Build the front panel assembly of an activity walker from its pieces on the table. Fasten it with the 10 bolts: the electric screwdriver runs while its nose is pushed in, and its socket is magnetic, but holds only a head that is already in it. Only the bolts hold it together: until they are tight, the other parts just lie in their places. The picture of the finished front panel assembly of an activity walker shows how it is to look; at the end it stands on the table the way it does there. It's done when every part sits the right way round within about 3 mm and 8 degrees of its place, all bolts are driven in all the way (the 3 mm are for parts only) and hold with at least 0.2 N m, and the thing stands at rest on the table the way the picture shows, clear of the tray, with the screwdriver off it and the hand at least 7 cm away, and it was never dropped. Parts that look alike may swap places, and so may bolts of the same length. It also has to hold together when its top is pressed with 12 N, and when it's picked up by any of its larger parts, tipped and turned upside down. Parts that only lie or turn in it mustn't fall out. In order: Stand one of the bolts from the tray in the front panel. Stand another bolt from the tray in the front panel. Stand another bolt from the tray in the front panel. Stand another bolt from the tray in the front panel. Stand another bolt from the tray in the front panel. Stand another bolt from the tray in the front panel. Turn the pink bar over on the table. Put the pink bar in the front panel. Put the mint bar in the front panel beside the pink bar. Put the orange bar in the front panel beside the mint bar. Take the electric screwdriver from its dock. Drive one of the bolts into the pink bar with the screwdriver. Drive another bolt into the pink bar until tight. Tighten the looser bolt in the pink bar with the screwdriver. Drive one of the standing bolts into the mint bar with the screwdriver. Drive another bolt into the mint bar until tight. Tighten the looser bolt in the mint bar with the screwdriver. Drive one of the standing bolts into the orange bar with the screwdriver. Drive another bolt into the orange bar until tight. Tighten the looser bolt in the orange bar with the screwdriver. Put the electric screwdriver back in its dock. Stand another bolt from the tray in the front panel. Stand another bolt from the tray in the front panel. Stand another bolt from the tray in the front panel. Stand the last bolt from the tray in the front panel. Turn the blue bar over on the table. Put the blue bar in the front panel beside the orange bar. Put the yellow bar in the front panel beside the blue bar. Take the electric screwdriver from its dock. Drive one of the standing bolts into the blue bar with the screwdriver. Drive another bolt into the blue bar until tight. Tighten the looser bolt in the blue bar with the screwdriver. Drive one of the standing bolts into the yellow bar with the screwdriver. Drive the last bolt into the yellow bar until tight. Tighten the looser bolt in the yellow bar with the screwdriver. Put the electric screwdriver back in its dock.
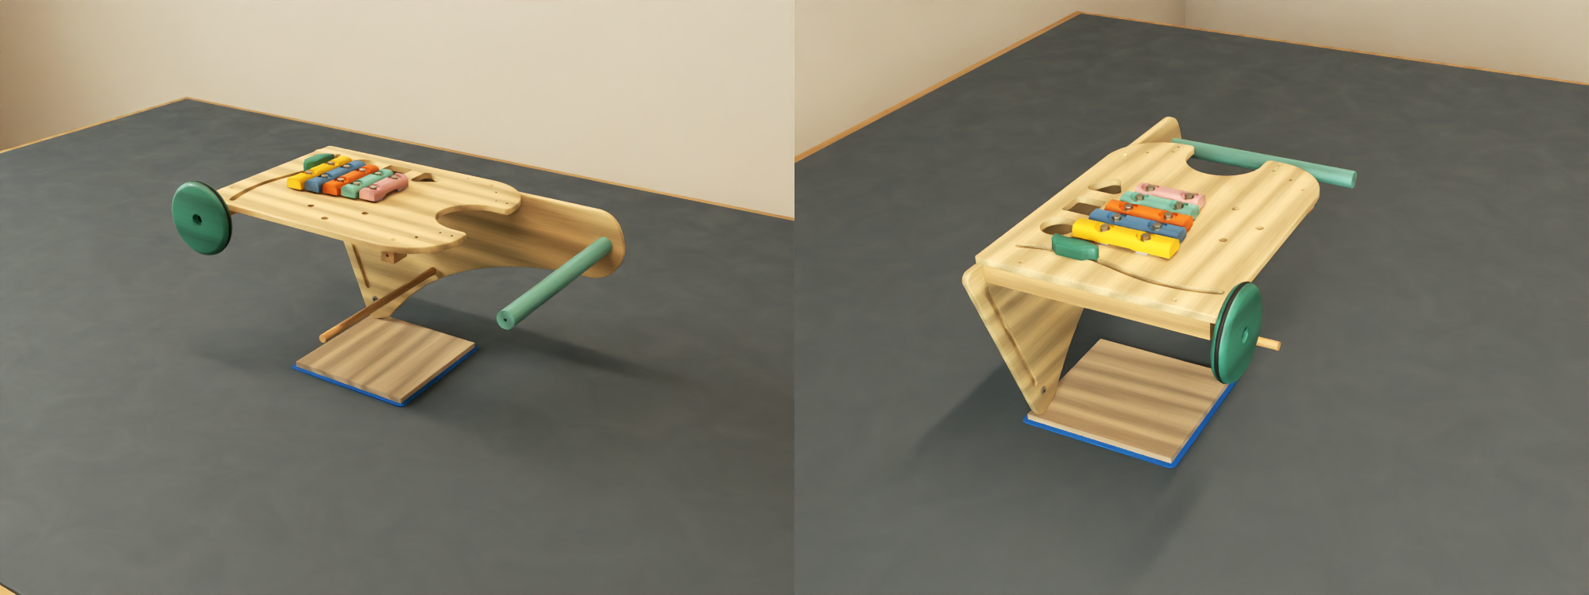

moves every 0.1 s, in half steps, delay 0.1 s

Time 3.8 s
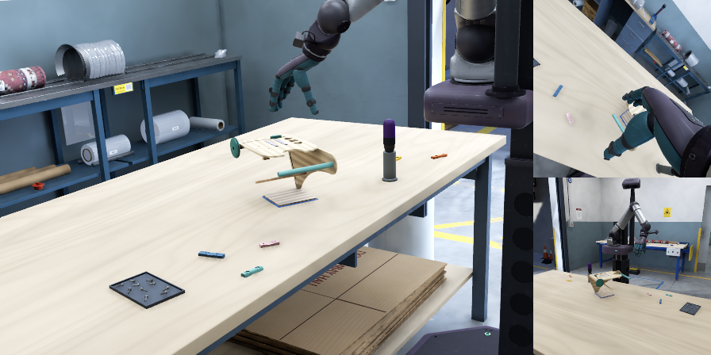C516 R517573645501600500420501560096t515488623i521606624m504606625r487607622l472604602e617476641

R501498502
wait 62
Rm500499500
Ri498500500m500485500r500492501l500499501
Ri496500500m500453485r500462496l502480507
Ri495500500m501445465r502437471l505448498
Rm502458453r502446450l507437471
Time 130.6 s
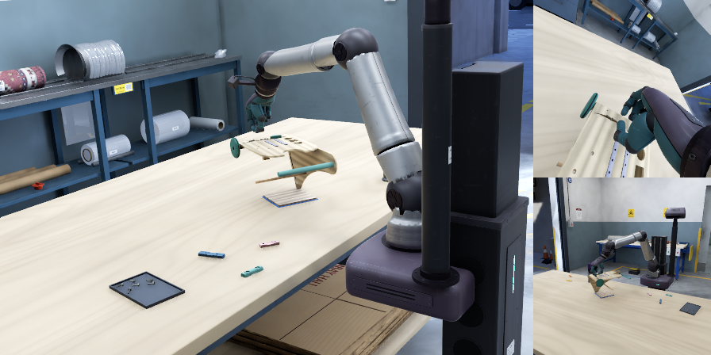C516 R491607734500600499467501595003t517534607i518560608m507544574r490540566l479539560e554541638

R487514494500528500500
R492514496500518500500
R496510498
R501506497500504500500
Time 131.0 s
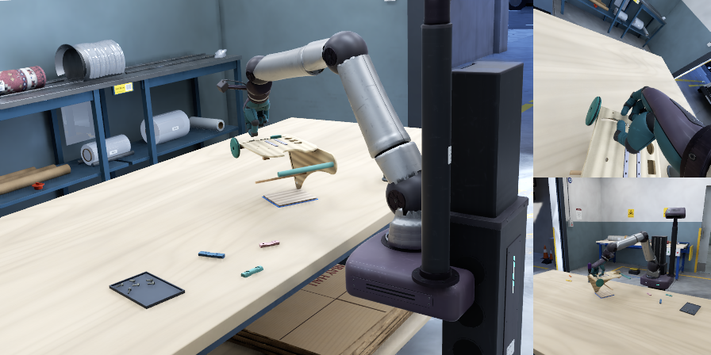C516 R489610733500600499483501599003t517534607i518560608m507544574r490540566l479539560e548543636

hold
hold
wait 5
R500502500
R500508500
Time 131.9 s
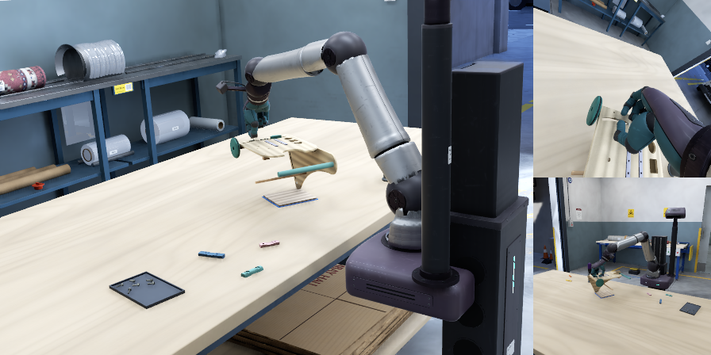C516 R489611733500600499484501599003t517534607i518560608m507544574r490540566l479539560e548543636

R499512498
R501512497
R501510497
R502508499
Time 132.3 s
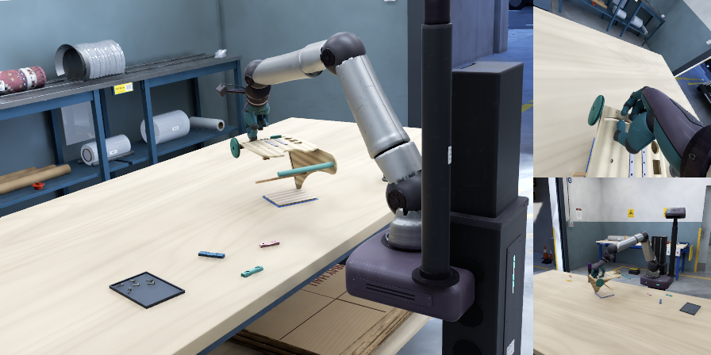C516 R488613733500600499484501599003t517534607i518560608m507544574r490540566l479539560e547543636

R502506499
R502506499
hold
R502506499
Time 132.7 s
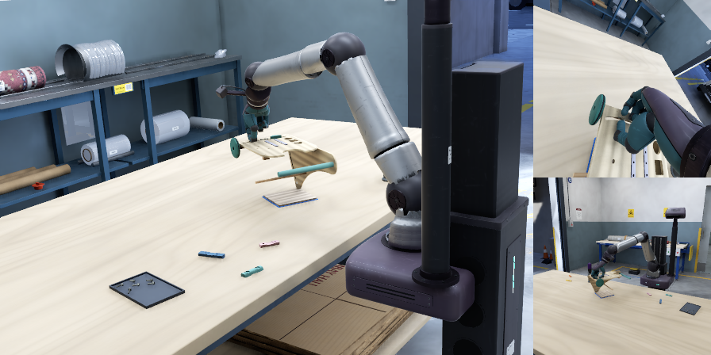C516 R488614733500600499484501599003t517534607i518560608m507544574r490540566l479539560e547543636

R502508499
R502498499i499500500
R502498499
hold
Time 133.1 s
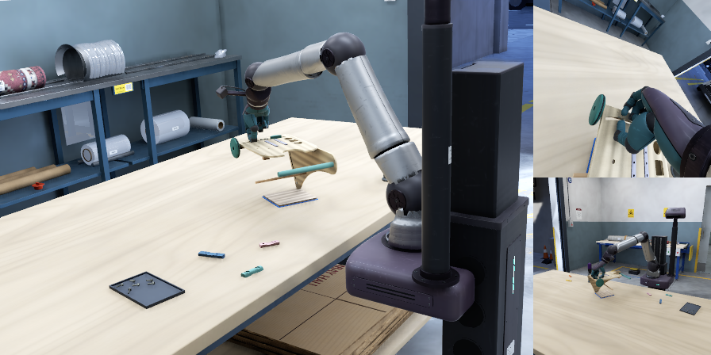C516 R488614733500600499484501599003t517534607i518560608m507544574r490540566l479539560e547543636

hold
hold
hold
Rt500503500i500497501
